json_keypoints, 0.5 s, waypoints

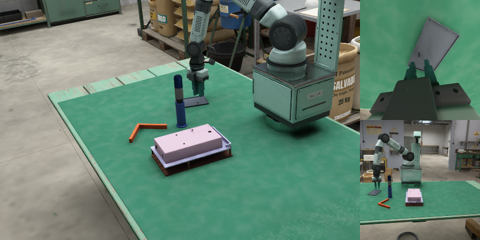R 210 -392 53, 0 0 -100, 32 -95 0, 24. Camera 1069 1182 854, -38 -80 -46, -88 46 -8
{"arm": {"points": [210.0, -391.7, 173.0, 203.3, -370.9, 53.0, 217.5, -412.6, 53.1]}}

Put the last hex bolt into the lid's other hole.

{"arm": {"points": [211.2, -390.8, 136.0, 207.3, -375.8, 16.0, 215.7, -405.6, 16.0]}}
